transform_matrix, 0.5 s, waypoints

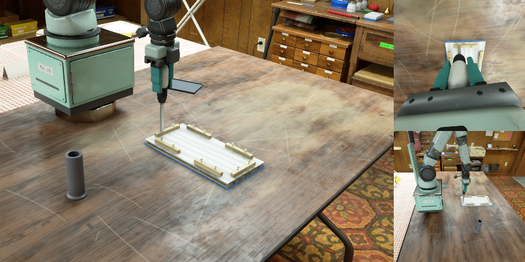R 306 37 168, 0 0 -100, -12 99 0, 35. Camera 1155 -823 655, -57 68 -46, 75 66 5
matrix: -0.993 -0.119 0.004 0.306 -0.119 0.993 0.003 0.037 -0.004 0.002 -1.000 0.168; gripper: 0.035

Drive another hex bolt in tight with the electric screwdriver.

matrix: -0.993 -0.119 0.003 0.306 -0.119 0.993 0.002 0.037 -0.003 0.002 -1.000 0.164; gripper: 0.025
